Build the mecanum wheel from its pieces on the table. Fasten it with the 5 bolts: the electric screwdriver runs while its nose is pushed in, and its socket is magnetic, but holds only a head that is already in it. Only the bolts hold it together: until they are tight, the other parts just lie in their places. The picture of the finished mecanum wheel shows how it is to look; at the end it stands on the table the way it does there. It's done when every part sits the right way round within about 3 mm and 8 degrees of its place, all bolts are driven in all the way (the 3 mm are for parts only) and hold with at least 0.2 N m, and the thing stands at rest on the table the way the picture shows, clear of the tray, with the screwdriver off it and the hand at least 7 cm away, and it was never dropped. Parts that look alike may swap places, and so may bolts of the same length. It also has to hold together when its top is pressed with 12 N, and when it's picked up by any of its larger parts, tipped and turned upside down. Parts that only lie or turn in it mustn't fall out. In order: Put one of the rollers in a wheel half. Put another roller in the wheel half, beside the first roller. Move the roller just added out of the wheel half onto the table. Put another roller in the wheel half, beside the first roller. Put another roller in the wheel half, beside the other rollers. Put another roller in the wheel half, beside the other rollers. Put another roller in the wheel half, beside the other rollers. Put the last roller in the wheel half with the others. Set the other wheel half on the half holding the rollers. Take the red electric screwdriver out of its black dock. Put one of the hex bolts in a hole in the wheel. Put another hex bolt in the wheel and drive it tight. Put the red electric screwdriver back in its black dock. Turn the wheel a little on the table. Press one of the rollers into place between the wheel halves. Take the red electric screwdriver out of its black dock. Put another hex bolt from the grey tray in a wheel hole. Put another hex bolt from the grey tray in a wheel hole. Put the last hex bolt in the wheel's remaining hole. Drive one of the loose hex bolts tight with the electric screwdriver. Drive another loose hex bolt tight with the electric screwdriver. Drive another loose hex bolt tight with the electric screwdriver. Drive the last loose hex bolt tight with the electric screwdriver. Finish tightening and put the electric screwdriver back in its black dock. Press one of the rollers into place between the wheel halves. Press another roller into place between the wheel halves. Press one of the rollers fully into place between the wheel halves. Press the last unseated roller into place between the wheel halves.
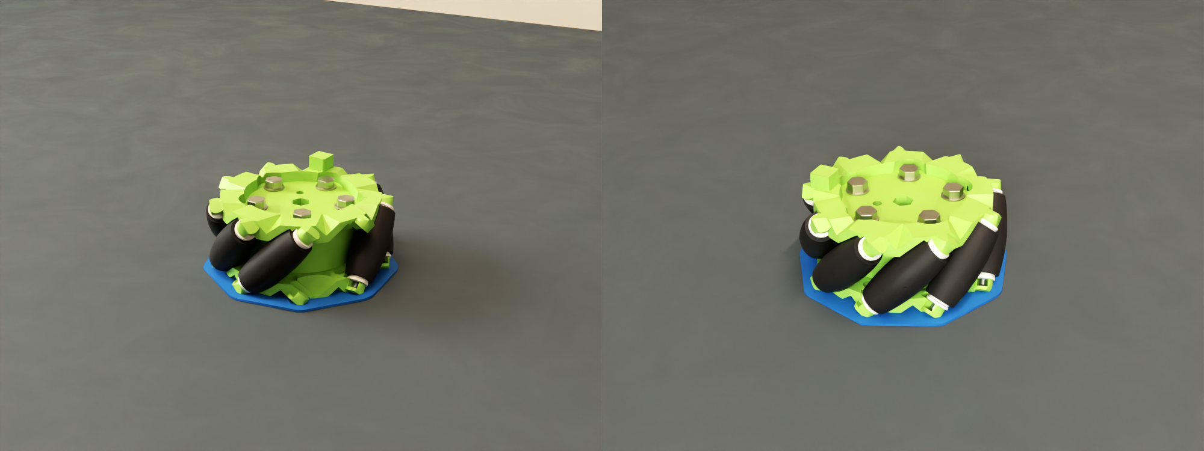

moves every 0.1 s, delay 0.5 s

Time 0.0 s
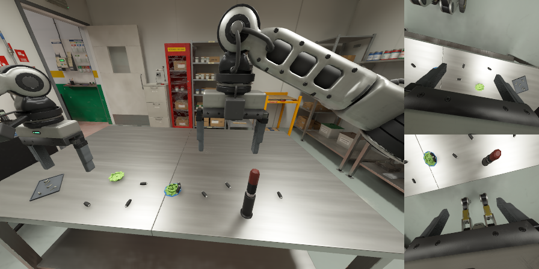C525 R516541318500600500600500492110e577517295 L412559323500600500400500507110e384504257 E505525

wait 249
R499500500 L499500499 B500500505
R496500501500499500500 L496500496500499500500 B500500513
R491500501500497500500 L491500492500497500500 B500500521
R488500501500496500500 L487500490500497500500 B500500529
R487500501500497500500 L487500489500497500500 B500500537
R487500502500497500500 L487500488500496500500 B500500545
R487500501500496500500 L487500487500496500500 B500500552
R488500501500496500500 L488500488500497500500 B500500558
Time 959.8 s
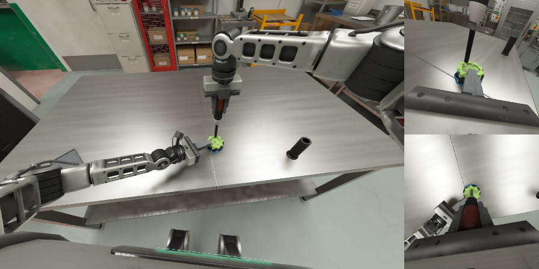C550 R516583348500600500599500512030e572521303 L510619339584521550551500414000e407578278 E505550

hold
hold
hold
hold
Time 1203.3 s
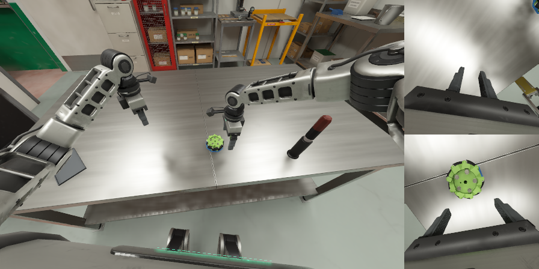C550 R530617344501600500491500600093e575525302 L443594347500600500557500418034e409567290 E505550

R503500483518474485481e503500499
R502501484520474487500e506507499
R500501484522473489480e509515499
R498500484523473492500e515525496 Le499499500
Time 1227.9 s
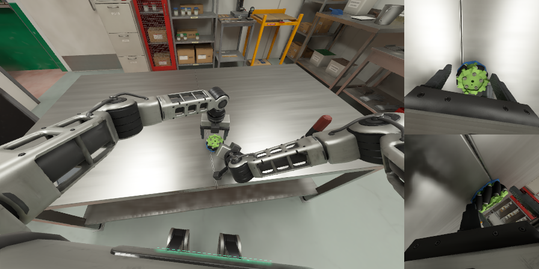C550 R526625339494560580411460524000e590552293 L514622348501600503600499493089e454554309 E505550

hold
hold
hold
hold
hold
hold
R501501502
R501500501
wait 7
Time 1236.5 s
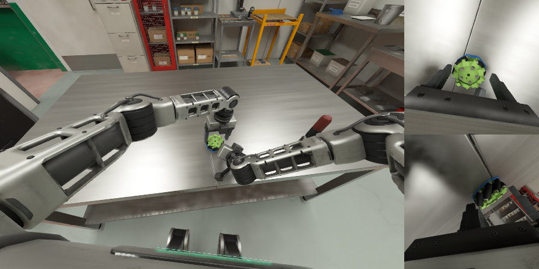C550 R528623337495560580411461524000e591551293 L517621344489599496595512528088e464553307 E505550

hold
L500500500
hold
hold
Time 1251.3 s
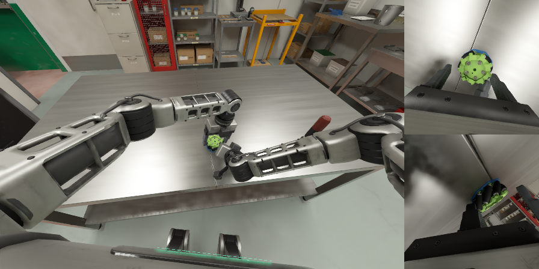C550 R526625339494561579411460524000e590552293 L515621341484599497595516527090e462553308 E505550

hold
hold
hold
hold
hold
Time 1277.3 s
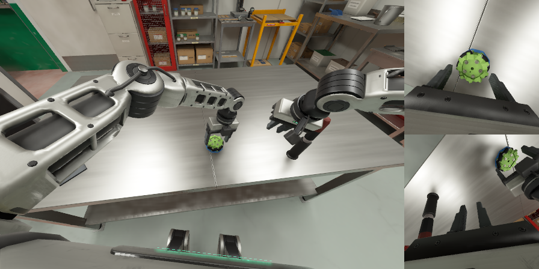C550 R564583330496592538406483530024e620511266 L516620341483598496595518526085e470535310 E505550

R515487499492498498500 L497502486519533502485
R508495499495500499500 L498502485519534500500e492490501
R503498500498500499504 L499501484519534498485e483503504
L500501484518533496500e473517506
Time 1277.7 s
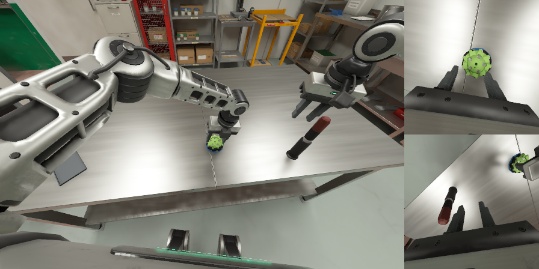C550 R580570330498599513404494528033e621508263 L515615339479597514598521505060e467526311 E505550

L502501483518533494492e462530506
R500500500500500500497e500501499 L503501482517532493500e455537503
R500499500 L503499483515529492495e453536499
L502498487512522493500e460529495
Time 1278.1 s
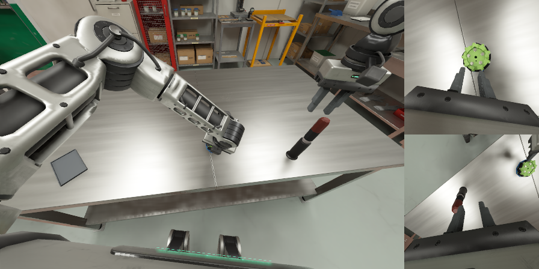C550 R587565329499600500403499526033e619506265 L513616333491587548589528465030e463522312 E505550

L501501490507515495500e470524494
L502499496504508497500e481514496
L501500498
hold
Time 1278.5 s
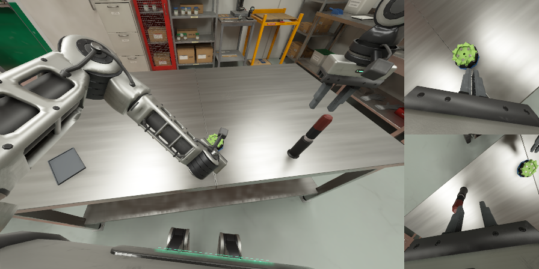C550 R587563330500600500403500526034e619505265 L514615324530569566564537432000e443535313 E505550

hold
hold
hold
hold
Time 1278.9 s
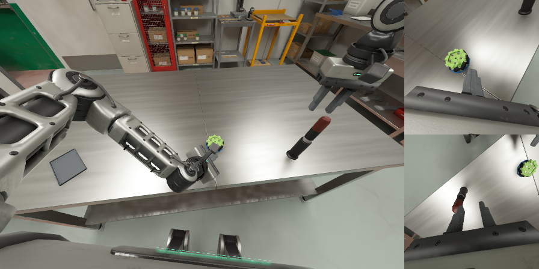C550 R587564329500600500403500526034e619506265 L514615321546561565553540425000e435541311 E505550

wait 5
R498502501500500500505
R494505501
R488509502500500501500
R480514504501500502500
R472519506501500502507e491500515
R466523507501500502500
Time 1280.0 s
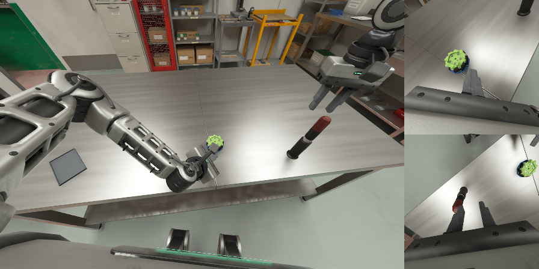C550 R587564329500600500403500526034e619505265 L514615321547560565553540425000e435541311 E505550

R463525507501500502507
R462527507501500503500
R461527507501500503506e483505523
R462527506501500503500
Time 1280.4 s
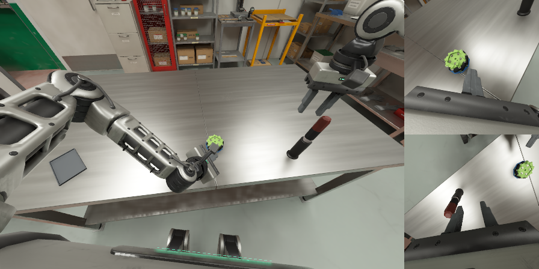C550 R580568331498600500403498526046e618506268 L514615321547560565553540425000e434541311 E505550

R462526505501499503506
R463526506501499503500
R463525507501500503506e477510521
R463525507501500503500
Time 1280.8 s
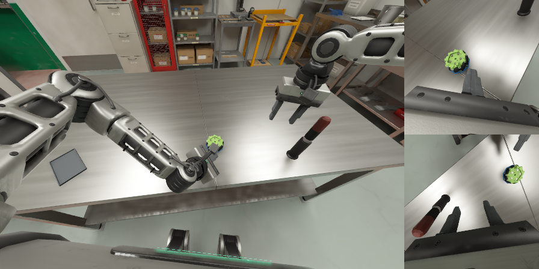C550 R565580334495600501403495526059e612508277 L514615321547560565553540425000e435542311 E505550

R462526507501500503506
R461527507501500503500
R461527507501499503507e470516518
R461527507501499503500
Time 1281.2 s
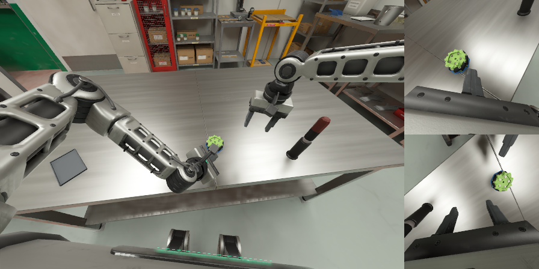C550 R548592336491600502404491525071e603513286 L514615321547560565553540425000e435542311 E505550

R465527506501500502503
R472525505501500502500
R480523504
R488520503501500501500 L500500500
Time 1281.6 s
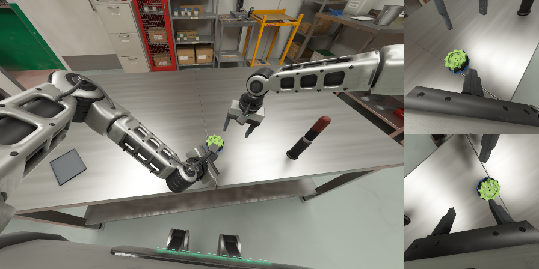C550 R532603339487599503404487525084e592518295 L514615321547560565553540425000e435542311 E505550

R495516502
R499511501
R500505501500500500504
R500502500
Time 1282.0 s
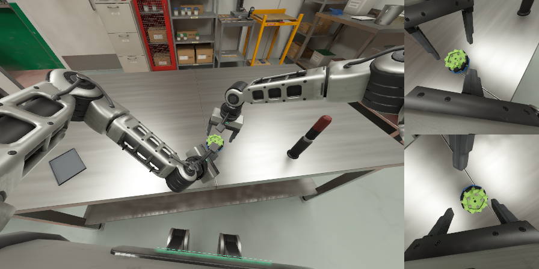C550 R518613341484599503404484524087e580526301 L514614321547560565553540425000e434541311 E505550

Re499497500
R500500500500500500497
hold
hold
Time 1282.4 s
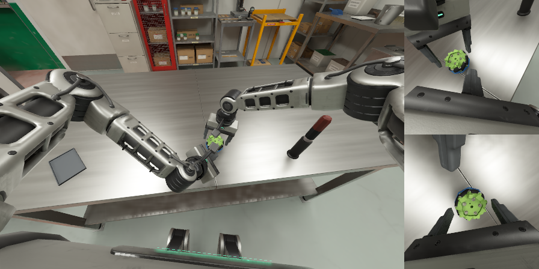C550 R516619342484599504404483524089e576531302 L514614321547560565553540425000e434541311 E505550

hold
hold
hold
hold
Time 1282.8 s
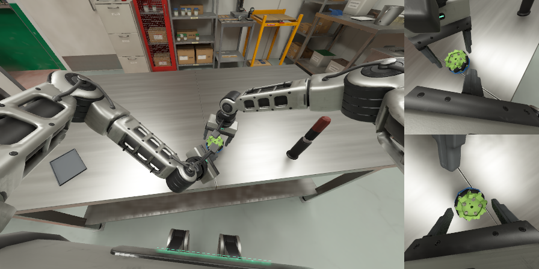C550 R516620342484599504404483524088e576531302 L514615321547560565553540425000e435542311 E505550

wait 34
R502501502500505499500
R504502504499511497500
R506502507498519495500
R508503508496527493500
R509503509495529492500e481499504
R507503508495527493500
R503501508497518495500
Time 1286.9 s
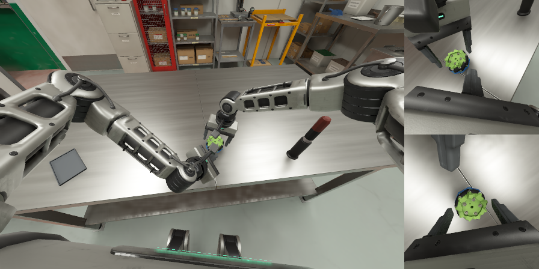C550 R516620342484599504405484527088e575531302 L514615321547560565553540425000e435542311 E505550

R500502505498509497500
R498501504
R497500503
hold
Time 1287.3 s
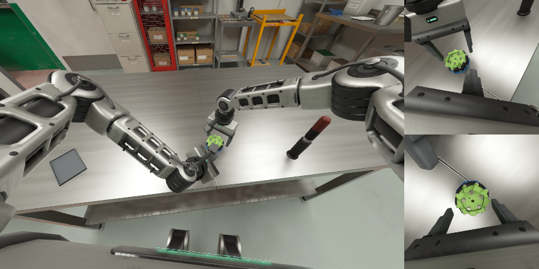C550 R519621346495600503419494558088e570531303 L514615321547560565553540425000e434541311 E505550

hold
hold
hold
hold
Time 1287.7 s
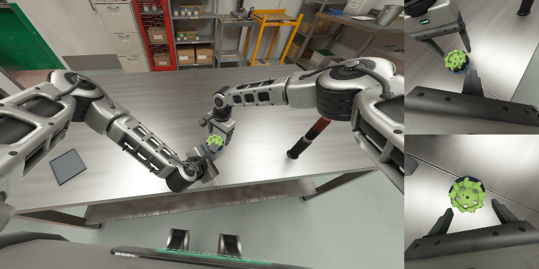C550 R520622348500600500431500572088e565532304 L514614321547560565553540425000e434541311 E505550

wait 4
R498501500
R497502500
hold
R498502499
R497502499
R497503498
R496503499
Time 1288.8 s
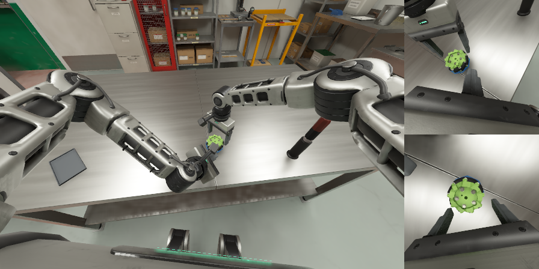C550 R519622349500600500430500572088e564533304 L514614321547560565553540425000e434541311 E505550

R496503498
R495504498
R495504497
hold
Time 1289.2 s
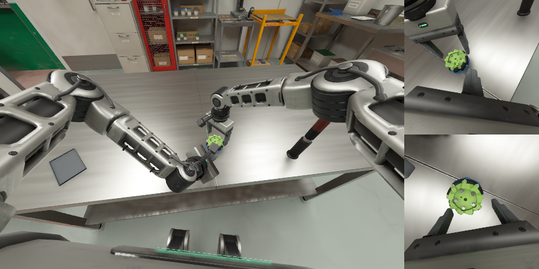C550 R518622348501600500430501572089e563533304 L514614321547560565553540425000e434541311 E505550

R496504496
hold
R497504495
hold
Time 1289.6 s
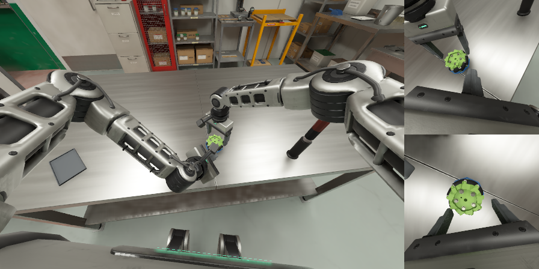C550 R518623348502600500430501571089e563534304 L514614321547560565553540425000e434541311 E505550

R497504494
R498504494
R498504493
hold
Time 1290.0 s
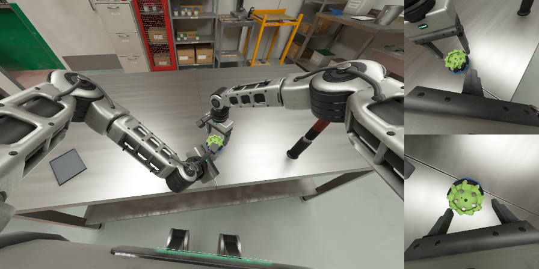C550 R518623348502600500430501571088e563533304 L514614321547560565553540425000e434541311 E505550

hold
R498504493
hold
hold
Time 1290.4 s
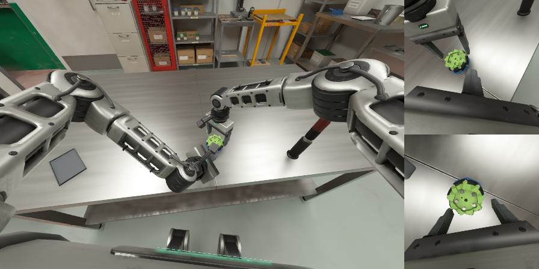C550 R518622348501600501430500571087e564533304 L514614321547560565553540425000e434541311 E505550

hold
hold
hold
hold
